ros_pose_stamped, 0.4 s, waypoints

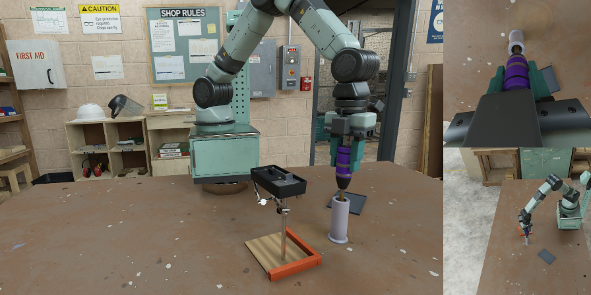R 401 260 206, -1 -1 -100, -87 -49 1, 36. Camera 917 -73 391, -97 7 -24, 8 100 -4
pose: {position: {x: 0.4009, y: 0.2602, z: 0.2059}, orientation: {x: 0.864, y: -0.504, z: -0.001, w: 0.004}}
gripper: {position: 0.0363}

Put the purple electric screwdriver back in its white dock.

pose: {position: {x: 0.4016, y: 0.2598, z: 0.1806}, orientation: {x: 0.864, y: -0.503, z: -0.001, w: 0.003}}
gripper: {position: 0.0264}
